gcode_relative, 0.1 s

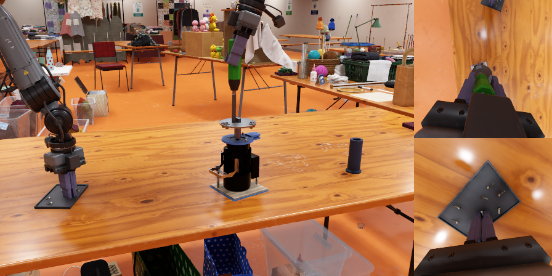R 101 -350 776, 4 1 -100, -34 94 0, 5. L 317 45 1131, -17 -30 -94, -88 48 0, 37. Base. Camera 1160 -602 1236, -79 53 -29, 56 83 -1

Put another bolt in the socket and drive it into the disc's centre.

T1 G91 G1 X-0.1 Y0.3 Z0.0 A0.0 B0.0 C0.0 S0.3
T2 G91 G1 X0.0 Y0.0 Z0.0 A0.0 B0.0 C0.0 S0.0
